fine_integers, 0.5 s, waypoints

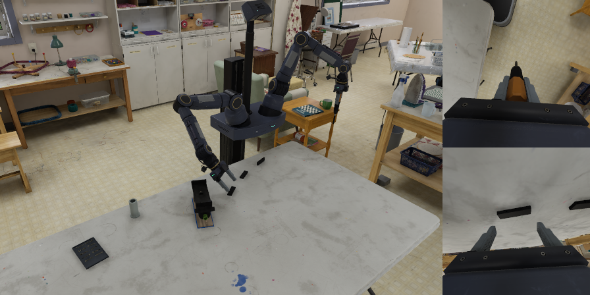R 432 -490 49, 57 38 -73, -50 87 6, 85. L 401 398 303, -1 0 -100, -25 97 0, 28. Base. Camera 1535 -1383 1081, -69 52 -50, 60 80 1
43219,-49016,4916,-5933,23438,3136,8495,40150,39836,30317,3970,-31107,-64,2814,0,0,0

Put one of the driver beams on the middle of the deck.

43220,-48975,1506,-6786,22705,2938,8595,40146,39838,30399,3969,-31107,-60,0,-1,-2,0
